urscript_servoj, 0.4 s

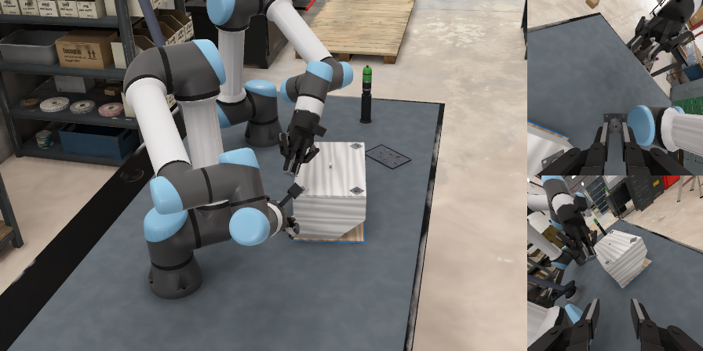R joints -53 -11 117 50 59 -124, 375 -414 275, -1 88 -48, 81 -28 -52, 42. L joints 41 13 105 145 52 4, 343 -197 275, -12 -70 -70, -68 -45 58, 16. Camera 736 -1582 1143, -28 80 -53, 95 29 -6
servoj([-0.9305, -0.1863, 2.0340, 0.8721, 1.0315, -2.1688]) # right
rq_move(129) # right
servoj([0.7118, 0.2216, 1.8289, 2.5282, 0.9072, 0.0729]) # left
rq_move(208) # left

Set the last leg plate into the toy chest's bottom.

servoj([-0.6626, -0.4189, 2.0056, 1.3018, 1.2432, -1.7707]) # right
rq_move(122) # right
servoj([0.6666, 0.0378, 1.8847, 2.1776, 1.1144, -0.0110]) # left
rq_move(229) # left
